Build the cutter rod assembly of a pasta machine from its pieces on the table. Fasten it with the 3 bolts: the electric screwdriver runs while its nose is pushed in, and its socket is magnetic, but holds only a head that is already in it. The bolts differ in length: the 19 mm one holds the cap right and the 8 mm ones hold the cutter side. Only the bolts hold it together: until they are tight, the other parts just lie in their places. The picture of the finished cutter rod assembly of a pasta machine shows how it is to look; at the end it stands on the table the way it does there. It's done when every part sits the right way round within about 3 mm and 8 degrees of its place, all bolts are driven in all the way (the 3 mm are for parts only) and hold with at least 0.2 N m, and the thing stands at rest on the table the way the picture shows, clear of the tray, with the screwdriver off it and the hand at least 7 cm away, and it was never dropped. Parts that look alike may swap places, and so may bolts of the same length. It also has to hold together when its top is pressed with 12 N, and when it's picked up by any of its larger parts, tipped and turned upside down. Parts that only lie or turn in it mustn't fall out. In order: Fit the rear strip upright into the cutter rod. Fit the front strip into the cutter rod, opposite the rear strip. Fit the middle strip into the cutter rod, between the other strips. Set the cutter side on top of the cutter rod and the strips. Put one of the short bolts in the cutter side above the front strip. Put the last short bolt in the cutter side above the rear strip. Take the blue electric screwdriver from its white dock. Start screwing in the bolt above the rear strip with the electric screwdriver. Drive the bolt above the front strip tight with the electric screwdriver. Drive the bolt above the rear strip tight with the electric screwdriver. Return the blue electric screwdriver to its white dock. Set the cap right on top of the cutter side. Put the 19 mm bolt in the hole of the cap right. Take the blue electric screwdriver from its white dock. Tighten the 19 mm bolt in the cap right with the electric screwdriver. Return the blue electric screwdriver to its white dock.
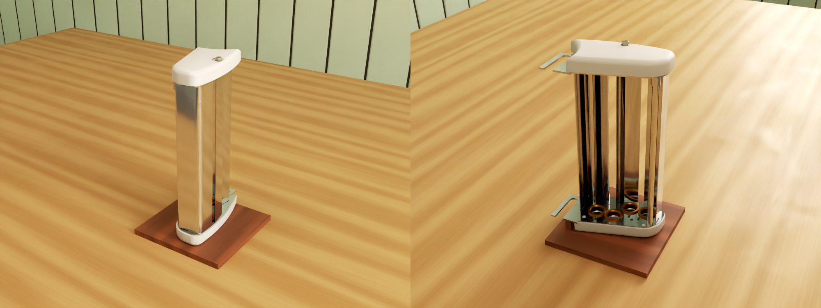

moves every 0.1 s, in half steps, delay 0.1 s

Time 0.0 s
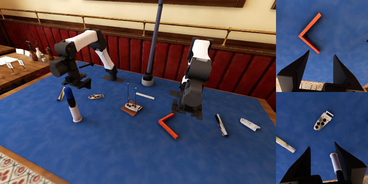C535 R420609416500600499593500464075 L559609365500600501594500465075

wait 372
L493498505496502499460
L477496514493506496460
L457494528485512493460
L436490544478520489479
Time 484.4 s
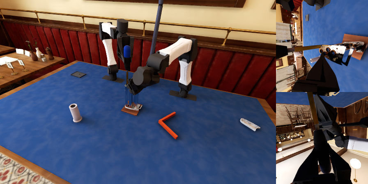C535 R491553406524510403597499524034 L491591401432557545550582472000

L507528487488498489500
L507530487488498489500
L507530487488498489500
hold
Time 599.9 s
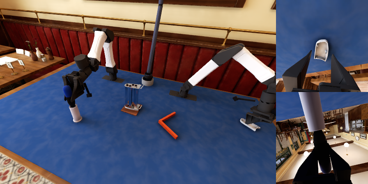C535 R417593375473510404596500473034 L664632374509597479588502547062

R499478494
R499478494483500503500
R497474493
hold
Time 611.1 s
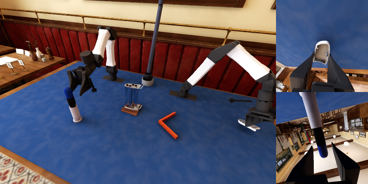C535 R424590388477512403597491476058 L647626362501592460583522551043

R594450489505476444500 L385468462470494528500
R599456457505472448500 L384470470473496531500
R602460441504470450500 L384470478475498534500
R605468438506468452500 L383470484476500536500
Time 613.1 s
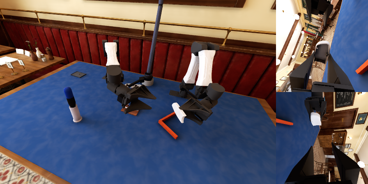C535 R526581356583515446516401498058 L543595352416505447493598521043

R572532498518486491500
R544520497
hold
hold
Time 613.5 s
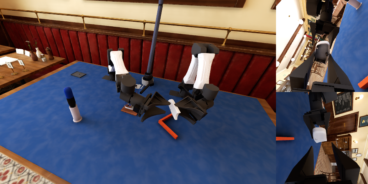C535 R538586356587514454512401491058 L540594353414501450489597521043

R502504502504500499500
hold
hold
R500502500
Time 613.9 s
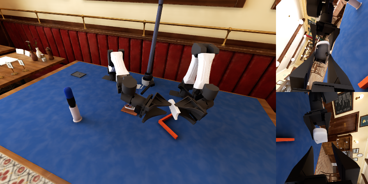C535 R539586356587515454511401490058 L540594353414501450489597521043

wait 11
R504500499
R518504491
R528506485
R537512481502498498500
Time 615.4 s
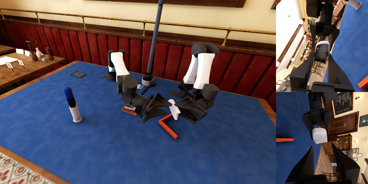C535 R541586355588514454511401490058 L540594353414501450489597521043

R534512485
R523512488
hold
hold
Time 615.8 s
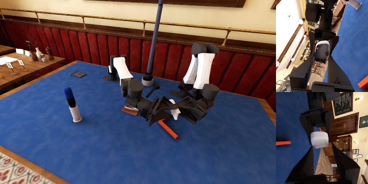C535 R546587353588513455510401491058 L540594353414501450489597521043

hold
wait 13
R500506500504502501495
hold
R498504498502502500495
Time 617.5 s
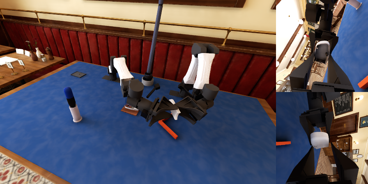C535 R546588353588514455511401490053 L540594353414501450489597521043

hold
R500496500500500500495
hold
R500498500502500500495
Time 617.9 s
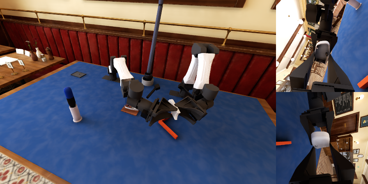C535 R546588353588514455511401490045 L540594353413501450489597522043

hold
hold
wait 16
L500500500498500500514
L500500500498500500512
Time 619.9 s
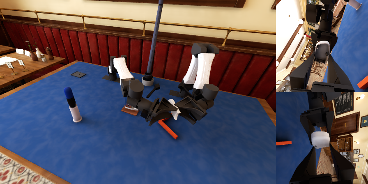C535 R546588353588515455511401490044 L540594353413501450489597522043

hold
hold
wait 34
R500500500 L502498502
R490496500495500505500 L518496510500500500500
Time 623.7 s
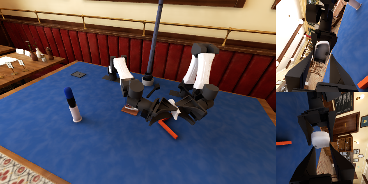C535 R546588353588514455511401490044 L540594353413501450489597522055

R477490503489498512500 L538490522504498501500
R460486514479492524500 L546472532516494501500
R447482528470488537500 L537452538530490504500
R433478545463484550500 L526444550540488504500
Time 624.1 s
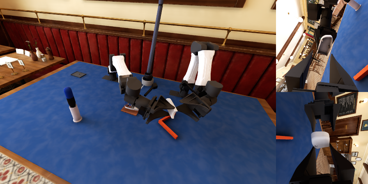C535 R539586354587521456525403502044 L547589358415505447487595529055

R424472564458480555500 L518448563546488505500
R419472577458474555500 L509460575546490503500
R419472583458470555500 L501472584547492501495
R418474589459466553500 L484488587546498493500
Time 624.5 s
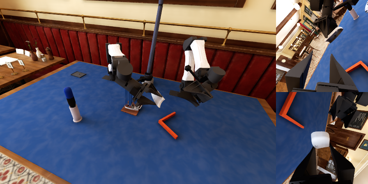C535 R526581367583540460553421531044 L549581370419518445482583552050

R417478593459462549500 L468500585546506485495
R421484596460456547500 L448514585544516474500
R425488597458452544500 L431526588543528462495
R436494591457446542500 L422532592536540452500
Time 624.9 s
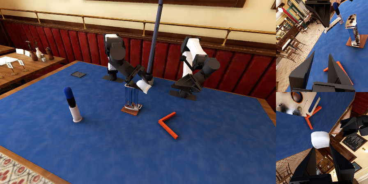C535 R511578385578555470560452564044 L541582386419543460499566575040

R450498582457444540500 L419536594527550446495
R466508565458442536500 L426538591518554444500
R480518549456442534500 L433540586511558445495
R489528532457444528500 L448534573505552454500
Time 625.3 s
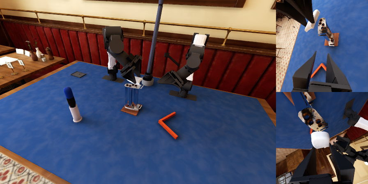C535 R505579397572567481538485591044 L527588403432573495545548575030

R494532521463450523500 L462526555501542465495
R498534512472464515500 L476518538499532475500
R499534506482478510500 L484516527497524483495
R500524502491488504500 L492510517498514489500
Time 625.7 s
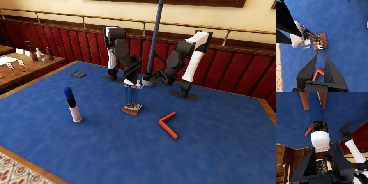C535 R504586401569571486515506599044 L521592412446584509569538562020

R498512500 L496506507499506494495
hold
hold
hold
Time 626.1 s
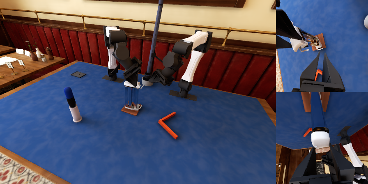C535 R504588401568572487512507599044 L520593413448585510571536560015

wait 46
R502502500
R502506502496500501500
R500506502
hold
hold
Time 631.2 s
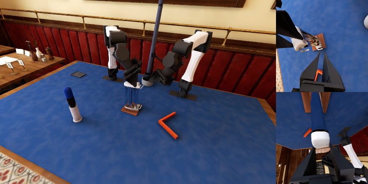C535 R504589401568572486512508599044 L520593413448585510571536560015

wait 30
R500498498
R500502498500498498500
R502502498502498498500
R504502499
R500502498500500498500
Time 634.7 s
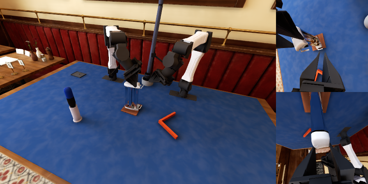C535 R504589401568572487512507599044 L520593413448585510571536560015

R502502500
hold
hold
R500500500
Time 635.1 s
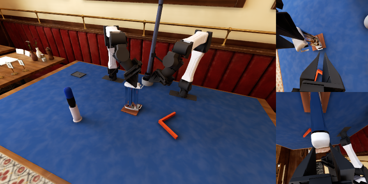C535 R504589401569572487512507599044 L520593413448585510571536560015

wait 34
R500500502
R500502502498502498500
hold
hold
hold
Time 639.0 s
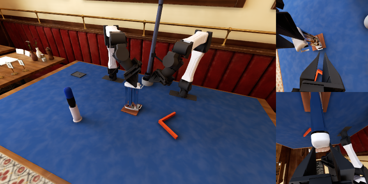C535 R504589401569571485513508599044 L520593413448585510571536560015

R500502502502500500500
hold
R498502502
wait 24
R499500504
R497496505504498501500
hold
hold
hold
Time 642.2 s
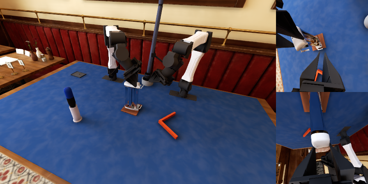C535 R503589402569571487512507599044 L520593413448585510571536560015

R502502498498500500500
R502504498
R500504498
hold
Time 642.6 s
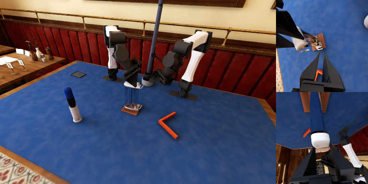C535 R504589402569571487512507599044 L520593413448585510571536560015

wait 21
R500500500
R500500500498500498500
hold
R500502500500500498500
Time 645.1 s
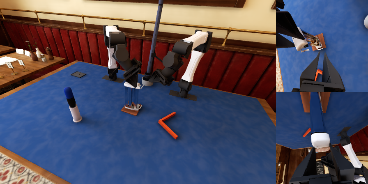C535 R504590402569571486512508599044 L520593413448585510571536560015

hold
hold
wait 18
R500500500500500500515
R500498500500500500512
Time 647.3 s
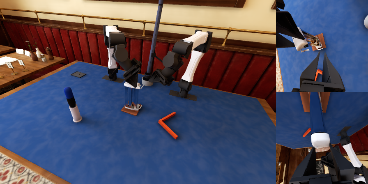C535 R503590402570570486512507599051 L520593413448585510571536560015

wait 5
R500500500
hold
R500500500
hold
hold
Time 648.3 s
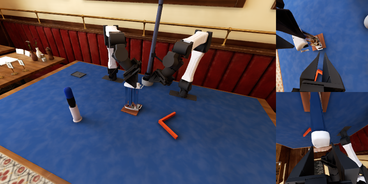C535 R504589401570570486512508599056 L520593413448585510571536560015

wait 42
R493494503500500498500
R483484505
R474472507498498500500
R466466505
R449466510500502500500
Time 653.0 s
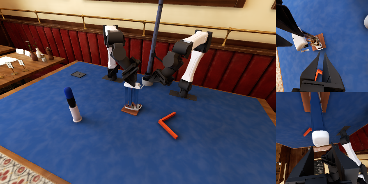C535 R500586402570570486512508599056 L520593413448585510571536560015

R422470521500512502500
R403476535501518504495
R394480548501522506500
R392486557503526507495
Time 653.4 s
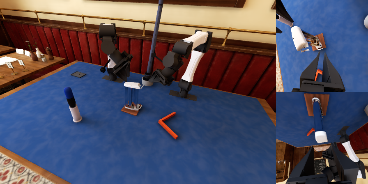C535 R486581406568571481520508598051 L520593413448585510571536560015

R395492564503528507500
R400500571503528507495
R404506578501530506500
R406514579502532509495
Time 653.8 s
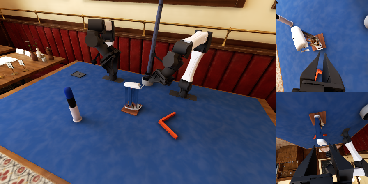C535 R466580418560574470537507593041 L520593413448585510571536560015

R403522572502532509500
R397530563503534513495
R391536553503536515500
R388540546503536517495
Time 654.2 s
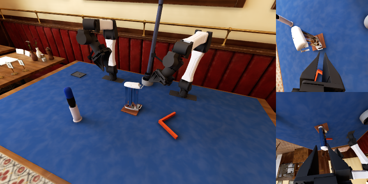C535 R448584431548578460555509583031 L520593413448585510571536560015

R388542540505534517500
R386540538507532518495
R384538539509532518500
R385536542511530517495
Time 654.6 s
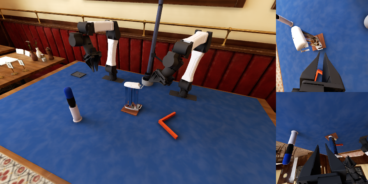C535 R427591439530584454571513569021 L520593413448585510571536560015

R384538548513530517500
R389538553513528515500
R394536558513526515500
R399538565514524513500
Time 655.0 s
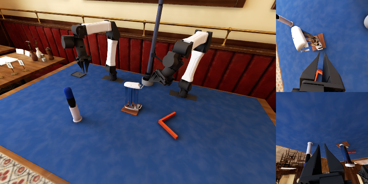C535 R407598448513589457581515556016 L520593413448585510571536560015

R403540572516522511500
R410540579516520510503
R415542587517520508500
R422542592517520506496
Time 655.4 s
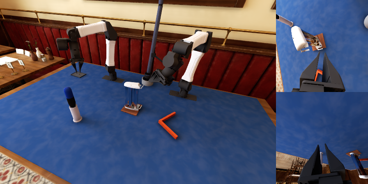C535 R389605461501593464587517546019 L520593413448585510571536560015

R429544598518518504500
R436544601518518504500
R442544604518518502500
R451546608518518500500
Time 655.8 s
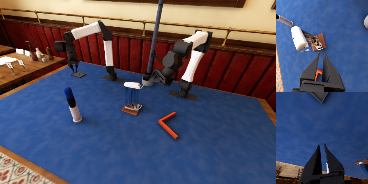C535 R376613479494597475592515536015 L520593413448585510571536560015

R461550610516516499500
R471552610517516497500
R480552608515516497500
R487548593513512497500
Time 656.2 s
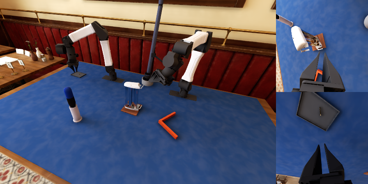C535 R369622499493599486596511527015 L520593413448585510571536560015

R493540572509510496500
R496536550507506497500
R497534534505504497500
R499528522504502499500
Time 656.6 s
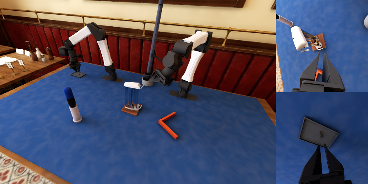C535 R367629512494600492598507521015 L520593413448585510571536560015

hold
R499506504
hold
hold
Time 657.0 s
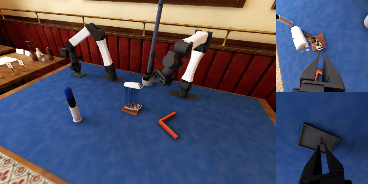C535 R367632514494600493598507520015 L520593413448585510571536560015

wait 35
R498508500502502500500
R498518498502508500500
R503520496500508498500
R507516493498506498500
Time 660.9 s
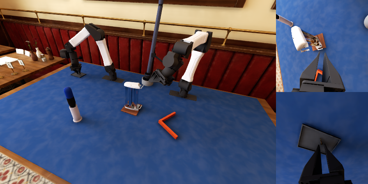C535 R367634513494600494598507517015 L520593413448585510571536560015

R509508494496502497500
R505504497498502498500
hold
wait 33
R502502498498500500495
